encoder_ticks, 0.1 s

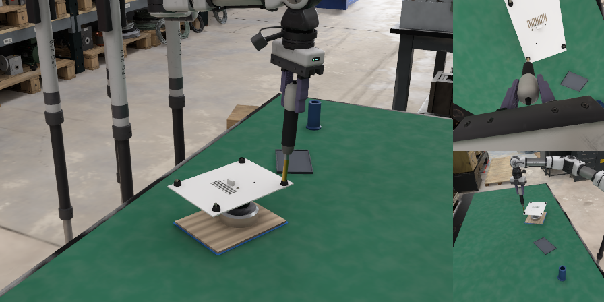R joints 67 101 -89 61 -81 98 114, 751 -385 284, -4 -1 -100, -87 50 4, 35. Torso joints 675. Base. Camera 1158 -1436 670, -43 81 -40, 88 47 -1
2815,3197,1032,2743,1123,3167,3343,35,675,0,0,2048

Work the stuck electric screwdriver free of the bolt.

2820,3206,1030,2769,1114,3160,3364,25,676,0,0,2048
